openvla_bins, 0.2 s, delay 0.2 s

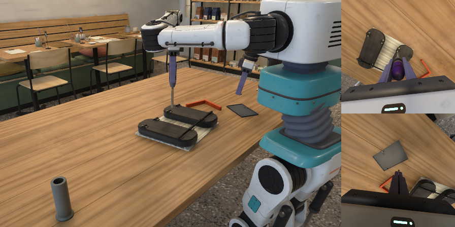R 328 -104 1364, -21 87 45, -31 38 -87, 2. L 8 -154 1252, -1 92 40, -7 -40 91, 32. Base. Camera 565, 0 -92 -40

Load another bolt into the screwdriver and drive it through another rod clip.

117 127 124 130 85 99 1 128 128 128 128 128 128 0 128 128 128
